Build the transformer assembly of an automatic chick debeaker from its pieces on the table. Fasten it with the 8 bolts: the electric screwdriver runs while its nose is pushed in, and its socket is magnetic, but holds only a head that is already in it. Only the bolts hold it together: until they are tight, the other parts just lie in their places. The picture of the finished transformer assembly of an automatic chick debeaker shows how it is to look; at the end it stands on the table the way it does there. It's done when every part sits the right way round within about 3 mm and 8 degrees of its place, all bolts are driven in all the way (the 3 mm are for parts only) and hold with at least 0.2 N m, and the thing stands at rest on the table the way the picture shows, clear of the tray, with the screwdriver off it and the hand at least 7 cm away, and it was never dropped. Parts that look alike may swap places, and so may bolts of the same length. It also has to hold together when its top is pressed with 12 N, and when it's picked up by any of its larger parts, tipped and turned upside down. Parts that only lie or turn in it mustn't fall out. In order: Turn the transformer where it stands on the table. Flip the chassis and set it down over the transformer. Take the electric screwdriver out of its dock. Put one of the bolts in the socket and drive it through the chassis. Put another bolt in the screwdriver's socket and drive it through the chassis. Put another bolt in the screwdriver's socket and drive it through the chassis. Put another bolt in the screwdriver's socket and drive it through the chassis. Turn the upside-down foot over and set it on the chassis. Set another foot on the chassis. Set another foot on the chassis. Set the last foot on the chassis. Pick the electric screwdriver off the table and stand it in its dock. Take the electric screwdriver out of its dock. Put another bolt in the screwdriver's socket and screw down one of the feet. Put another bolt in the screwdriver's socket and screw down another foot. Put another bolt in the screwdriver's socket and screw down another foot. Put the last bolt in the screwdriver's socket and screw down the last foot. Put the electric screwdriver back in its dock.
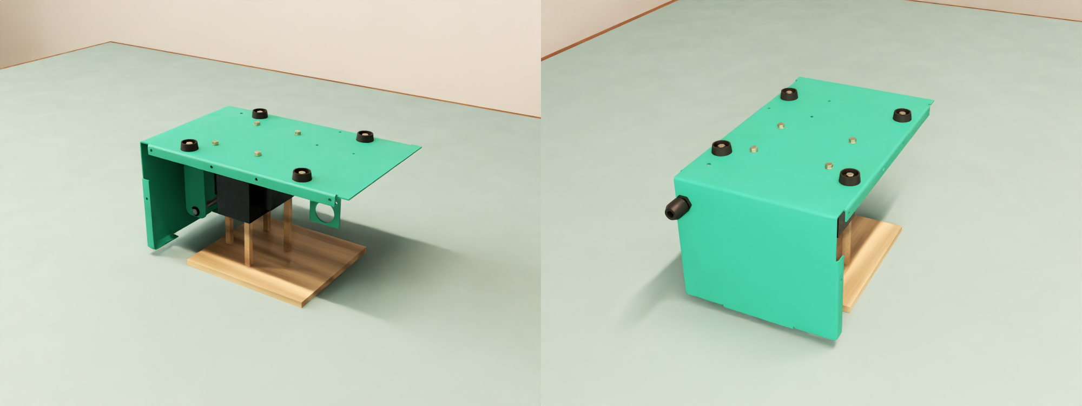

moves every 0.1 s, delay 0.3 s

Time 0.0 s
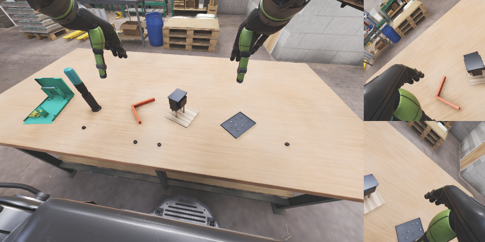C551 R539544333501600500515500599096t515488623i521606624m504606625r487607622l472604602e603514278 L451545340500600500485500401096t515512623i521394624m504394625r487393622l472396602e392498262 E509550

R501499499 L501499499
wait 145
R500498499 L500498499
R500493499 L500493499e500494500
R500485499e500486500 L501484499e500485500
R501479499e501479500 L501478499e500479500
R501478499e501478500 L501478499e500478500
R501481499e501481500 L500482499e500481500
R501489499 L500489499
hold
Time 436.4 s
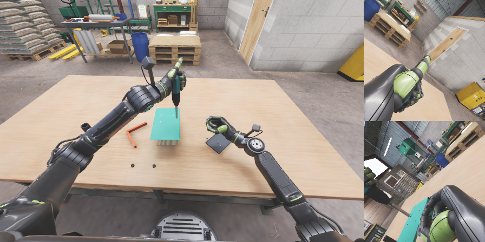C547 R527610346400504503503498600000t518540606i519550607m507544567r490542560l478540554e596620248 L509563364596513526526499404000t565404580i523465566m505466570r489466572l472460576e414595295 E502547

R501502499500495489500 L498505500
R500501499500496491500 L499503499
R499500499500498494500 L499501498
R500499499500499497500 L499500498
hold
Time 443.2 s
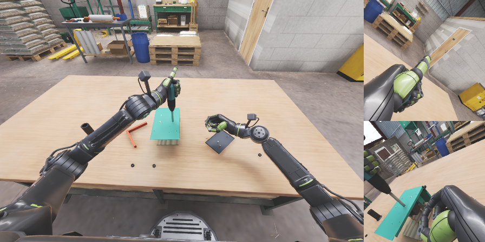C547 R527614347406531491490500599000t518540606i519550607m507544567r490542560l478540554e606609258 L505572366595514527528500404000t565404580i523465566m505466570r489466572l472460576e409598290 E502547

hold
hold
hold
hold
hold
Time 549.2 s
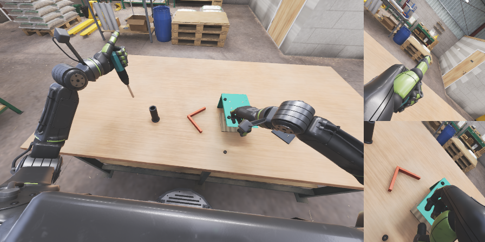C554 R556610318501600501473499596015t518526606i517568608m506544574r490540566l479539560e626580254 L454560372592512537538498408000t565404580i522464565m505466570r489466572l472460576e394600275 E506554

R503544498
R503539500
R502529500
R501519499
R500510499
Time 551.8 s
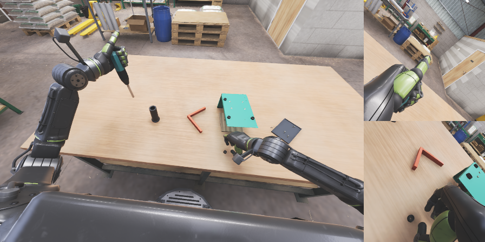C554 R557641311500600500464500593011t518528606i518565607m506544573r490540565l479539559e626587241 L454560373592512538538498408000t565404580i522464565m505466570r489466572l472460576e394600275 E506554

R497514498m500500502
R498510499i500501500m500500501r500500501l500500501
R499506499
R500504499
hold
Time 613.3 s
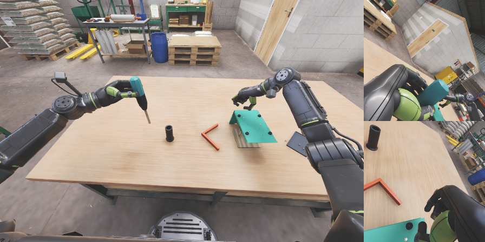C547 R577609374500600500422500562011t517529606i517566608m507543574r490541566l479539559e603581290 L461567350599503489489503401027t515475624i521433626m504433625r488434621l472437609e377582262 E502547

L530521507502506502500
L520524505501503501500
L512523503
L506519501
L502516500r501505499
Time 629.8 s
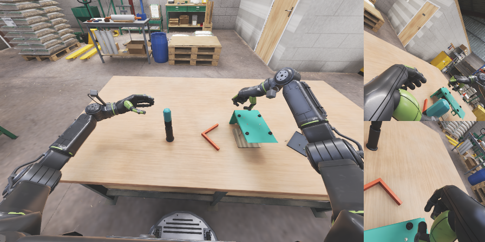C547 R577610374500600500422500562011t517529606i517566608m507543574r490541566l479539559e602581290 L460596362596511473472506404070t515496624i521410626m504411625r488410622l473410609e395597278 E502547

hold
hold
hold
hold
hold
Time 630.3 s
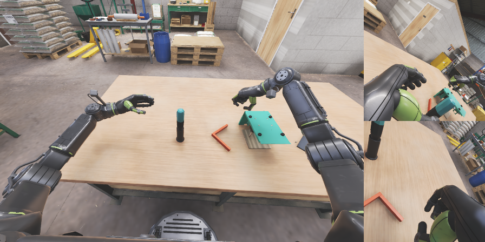C547 R579609374501600500422501562011t517529606i517566608m507543574r490541566l479539559e606581289 L462597362596509473472506404070t515496624i521410626m504411625r488410622l473410609e399597278 E502547

hold
hold
hold
hold
hold
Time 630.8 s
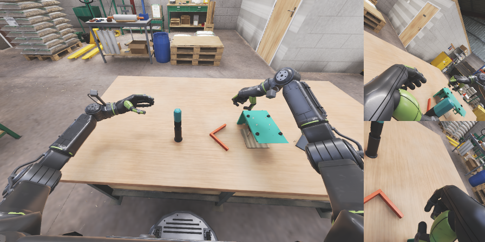C547 R577609374500600500422500562011t517529606i517566608m507543574r490541566l479539559e603581290 L461596362596510473472506404070t515496624i521410626m504411625r488410622l473410609e396597278 E502547

hold
hold
hold
hold
hold
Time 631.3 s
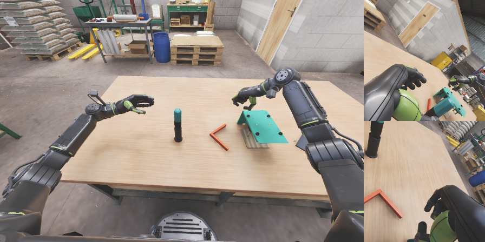C547 R577610374500600500422500562011t517529606i517566608m507543574r490541566l479539559e603581290 L460596362596510473472506404070t515496624i521410626m504411625r488410622l473410609e396597278 E502547

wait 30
Lt501499500i500499500
Lt522486501i501490498m500493501r500498500
Lt548462491i502475493m500479501r499488499l498495498
Lt554438474i504456479m500455491r497471495l494484492
Lt529426457i504463480m500451482r496456483l489472482
Lt495435458i503478484m500465481r496461479l489472478
Lt483461474i502492492r498481488l493482484
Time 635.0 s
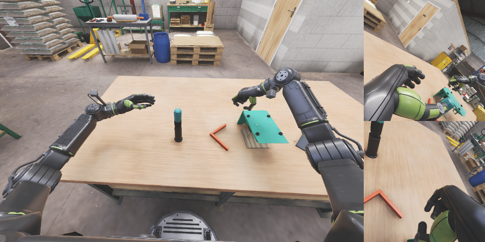C547 R577610374500600500422500562011t517529606i517566608m507543574r490541566l479539559e603581290 L461596362596510473472506404064t552473622i523392621m504396627r487402621l472409608e396597278 E502547

Lt484483489i501494493m500491491r499490491l497493492
Lt491495499i501494494m500494494r499495495l499497496
Lt495498499l499497496
L499498499500499500500t498499500
L497496498500497501500r500499498
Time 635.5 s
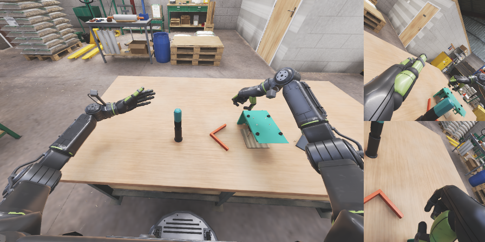C547 R577610374500600500422500562011t517529606i517566608m507543574r490541566l479539559e603581290 L461596362596510473472506404028t559397574i527359599m504349605r483358601l461381590e396597278 E502547

L495492497500495502500r500500499l499496495
L491486496500492503500
L488482495500488504500t501500500l499497496
L485478494500484505500
L484476493500483505500
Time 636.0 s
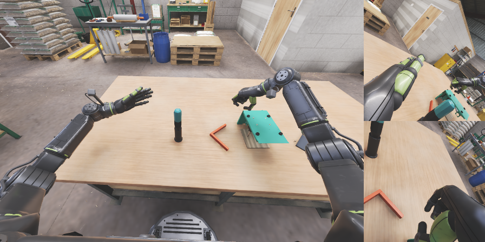C547 R577610374500600500422500562011t517529606i517566608m507543574r490541566l479539559e603581289 L459594362597512478477505403030t556396574i527356596m504347602r482355597l461380589e393597276 E502547

L484475493500482506500t499500500
L485476494499483506500
L485477495499484505500
L486479495499485504500
L488481495499487504500t499499500
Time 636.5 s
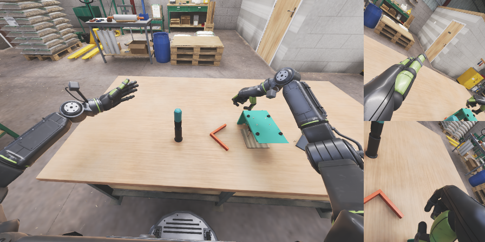C547 R577609374500600500422500562011t517529606i517566608m507543574r490541566l479539559e603581290 L451583361597522508508504400030t558397574i527356597m504347602r482355597l461380588e379585264 E502547

L490483495498489503500
L491485496498490502500t501500500
L490484496498488503500t500500501
L487480496498485504500t501500500
L484476496497483505500
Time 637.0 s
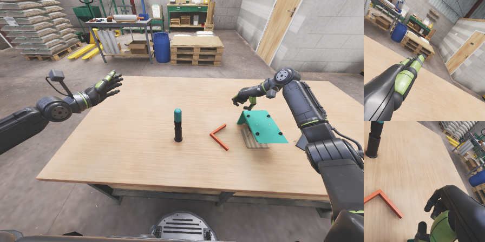C547 R577610374500600500422500562011t517529606i517566608m507543574r490541566l479539559e603581290 L443573359590530531531503405030t556396574i527356597m504347602r482355597l461380588e370564256 E502547

L483475495497482505500t499500500
L484475495497482504500t499500500
L484475495496482503500
L485476495495482503500t499499500
L486476496496483504500t498499500
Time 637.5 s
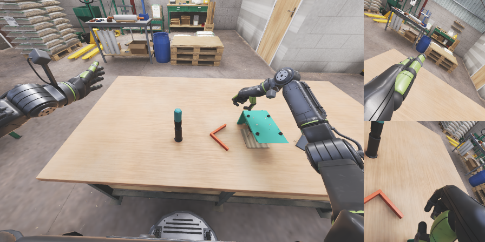C547 R577609374500600500422500562011t517529606i517566608m507543574r490541566l479539559e603581290 L435562358575539554558502418030t557397574i527356597m504347602r482355597l461380588e369560252 E502547

L491481497497486503500t499500500
L500490497498490501500
L511501497501496499500
L522512498504502497500
L531521499506506495500
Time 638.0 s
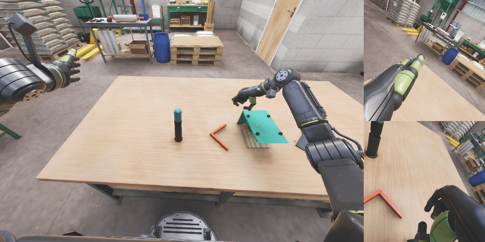C547 R577610374500600500422500562011t517529606i517566608m507543574r490541566l479539559e603581290 L427551357553546571580500440029t555396574i527356597m504347602r482355597l460379588e370560258 E502547

L536527499508509493500
R500499499 L539530499508511493500
L540531499508511493500
L539529500508511492500e510528507
L540530500507511491500
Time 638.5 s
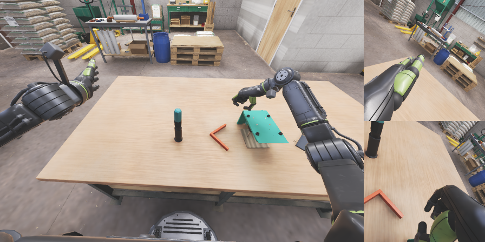C547 R577610374500600500422500562011t517529606i517566608m507543574r490541566l479539559e603581290 L442561357562534570575500434030t555396574i527356597m504347602r482355597l460379588e373566262 E502547

L539529499507511491500
L539530499507511491500e524548502
L537528499506510492500e530555497
L532525499505509493500e533553493
L525520499504507494500
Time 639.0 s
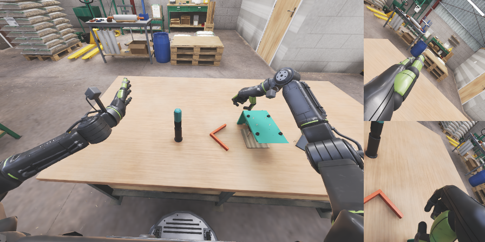C547 R577610374500600500422500562011t517529606i517566608m507543574r490541566l479539559e603581290 L464577356580514558559500419030t555396574i527356597m504347602r482355597l460379588e379583266 E502547

L517513500503504495500
L510506500502502497500
L504502499
hold
hold
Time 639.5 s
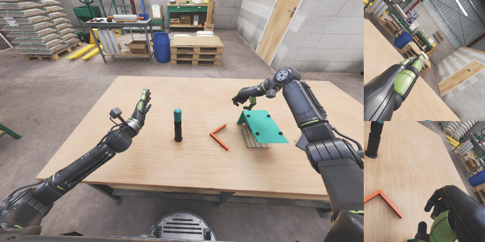C547 R577609374500600500422500562011t517529606i517566608m507543574r490541566l479539559e603581290 L479587356588501548548501412030t555396574i527356597m504347602r482355597l460379588e393606263 E502547

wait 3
Ll500501500
hold
hold
Ll499496495
hold
hold
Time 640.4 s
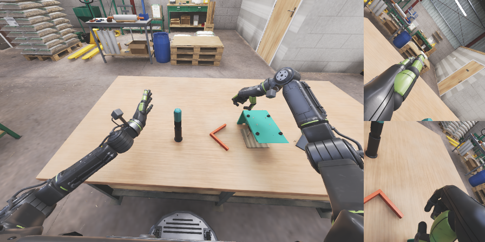C547 R577609374500600500422500562011t517529606i517566608m507543574r490541566l479539559e603581290 L479588356588500548548501412030t555396574i527356597m504347602r482355597l461381590e395607263 E502547

L503501500
L508503500500501500500
L516507500
L522510500
L528513500
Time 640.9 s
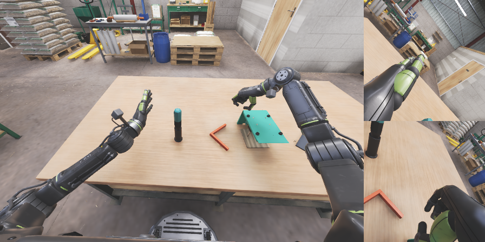C547 R577609374500600500422500562011t517529606i517566608m507543574r490541566l479539559e603581290 L479588357588500548548501412030t555396574i527356597m504347602r482355597l460379588e395608263 E502547

L533515500
L533514501
L531512501
L527508500e526510504
L522504499l500498497
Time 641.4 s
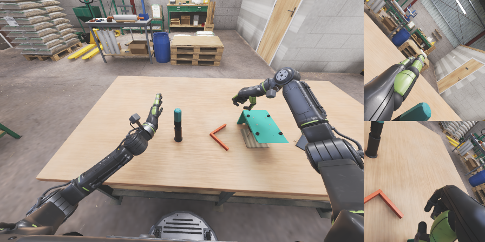C547 R577609374500600500422500562011t517529606i517566608m507543574r490541566l479539559e603581290 L493595357588500547547501412030t555396574i527356597m504347602r482355597l460379588e407616265 E502547

L516501498
L511501498
L506500499
L503499499
hold
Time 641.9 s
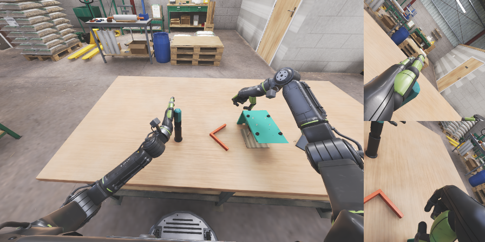C547 R577610374500600500422500562011t517529606i517566608m507543574r490541566l479539559e602581290 L506599358588500547547501412030t555396574i527356597m504347602r482355597l461379588e421622266 E502547

hold
Ll499497496
Ll499497495
Ll499497495
Ll500499498
Lt501500500i499505505m500501501r500500501l500502502
Lt503502502i498523515m500514511r501506506l500499499
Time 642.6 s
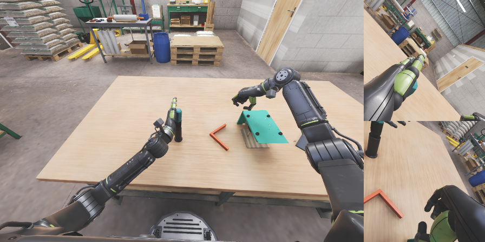C547 R577610374500600500422500562011t517529606i517566608m507543574r490541566l479539559e602581290 L509599357588501547547501412030t555396574i527356597m504347602r482355597l460378587e423623267 E502547

Lt506504502i497546514m501539518r502527516l502513508
Lt506505504i497548505m501557510r504551514l505530509
Lt505505503i498536495m500548499r503552502l506542505
Lt504504502m500527494r502538493l505536494
Li500508497r501517493l502520492
Lt502502501i500504498m500505497l501511494
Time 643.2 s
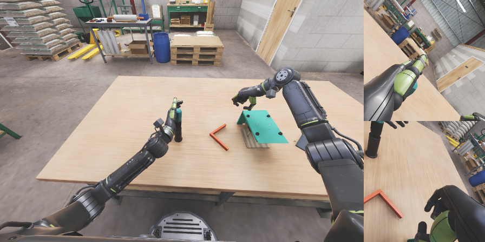C547 R577610374500600500422500562011t517529606i517566608m507543574r490541566l479539559e602581290 L509599357588500547547501412000t561400577i524401612m505387620r485384613l463395598e423623267 E502547

Li500502498l501506496
Lt500501501i499513492m500516491r501513493l501503498
Lm500515492r501514492l500499501
Li500512492m500513492r500513492
Li500510491m500511490r500511490
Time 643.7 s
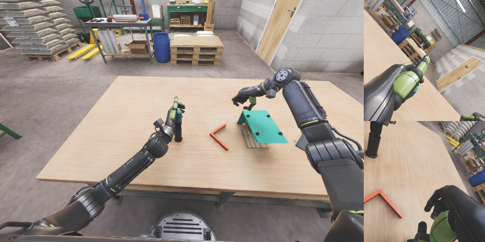C547 R577610374500600500422500562011t517529606i517566608m507543574r490541566l479539559e602581290 L509599358588501547547501412000t565404579i523420605m505415612r487421606l468433590e423623267 E502547

Li500509491m500510490r500509490
Li500508490m500509489r500508489
Li500506490m500507489r500501499
Li500506490m500506489r501499502
Li500500501m500507488r501498503
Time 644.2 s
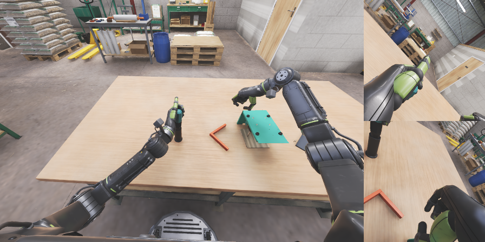C547 R577610374500600500422500562011t517529606i517566608m507543574r490541566l479539559e602581290 L509599357588500547547501412000t564405580i522439591m505437596r488442591l468432591e423623267 E502547

Li500500499m500500499r500501499l501505496
Lt499499500i500501499m500501499
Lt497498500i500501498m500501498r500502497l500505496
Lt495498499i500502497r500502497l500504498
Li500502497m500502496r500503496l500504498
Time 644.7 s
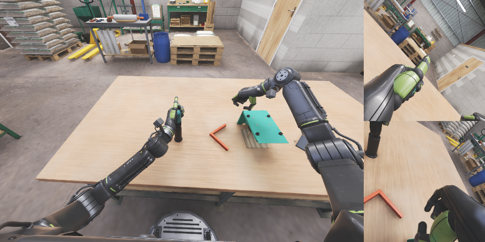C547 R577610374500600500422500562011t517529606i517566608m507543574r490541566l479539559e603581289 L509600358588501547547501412000t564405580i522444584m505446585r488443590l469433590e423622267 E502547

Lt497499499i500502496r500502496l501504497
Lt496498499m500502496r501502497
Lt496498499i500502497r501502497
Lt496498499i500502497m500502496
Lr500502497
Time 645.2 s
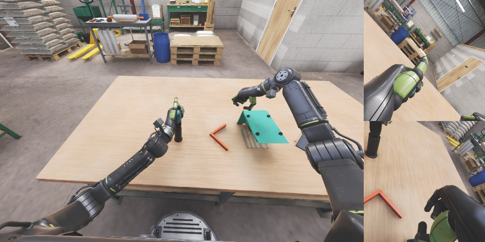C547 R577610374500600500422500562011t517529606i517566608m507543574r490541566l479539559e603581289 L508599358588501547547501412000t559402579i522446582m505447584r487446586l469438586e423622267 E502547

Li500501496
Li500501496m500502496r500502497
Li500501496
Li500501496
Li500501496m500501496r500502497
